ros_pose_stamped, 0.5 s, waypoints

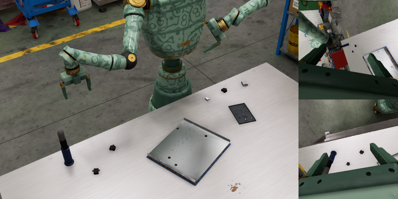R 209 -669 282, 1 0 -100, 0 100 0, 110. L 312 -31 393, -29 -81 -51, 49 33 -80, 110. Base. Camera 1616 -1015 1380, -68 35 -64, 50 86 -5
right_pose: {position: {x: 0.2089, y: -0.6695, z: 0.2818}, orientation: {x: 0.000, y: 1.000, z: -0.002, w: 0.003}}
right_gripper: {position: 0.1100}
left_pose: {position: {x: 0.3121, y: -0.0312, z: 0.3929}, orientation: {x: 0.301, y: 0.816, z: -0.494, w: 0.002}}
left_gripper: {position: 0.1100}
base: {forward: 0.0000, left: 0.0000, turn_left: 0.000}

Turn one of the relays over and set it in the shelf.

right_pose: {position: {x: 0.2085, y: -0.6695, z: 0.2814}, orientation: {x: 0.000, y: 1.000, z: -0.002, w: 0.003}}
left_pose: {position: {x: 0.3245, y: 0.0808, z: 0.3175}, orientation: {x: 0.567, y: 0.788, z: -0.237, w: 0.035}}
